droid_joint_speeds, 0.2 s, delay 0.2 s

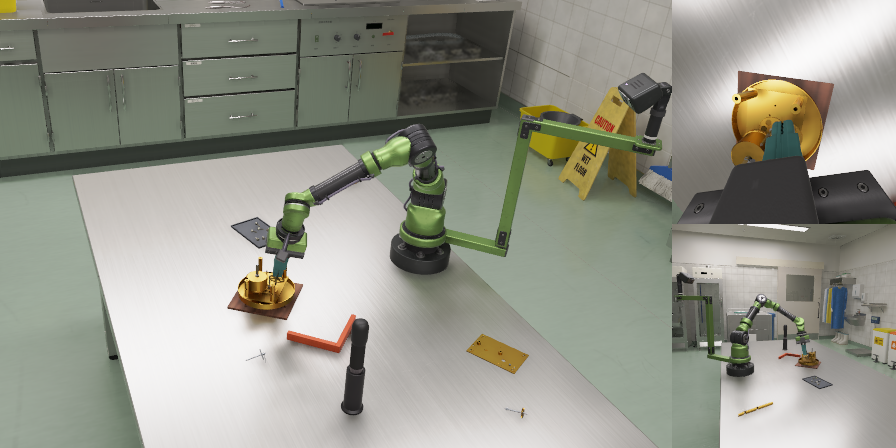R joints -5 41 -51 100 6 57 89, 346 -285 78, -11 -25 -96, -44 88 -18, 1. Camera 1715 333 1079, -82 -28 -50, -36 93 7

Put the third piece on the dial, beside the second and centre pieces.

[0.00, 0.01, 0.01, 0.00, 0.01, -0.02, 0.00, 1.00]
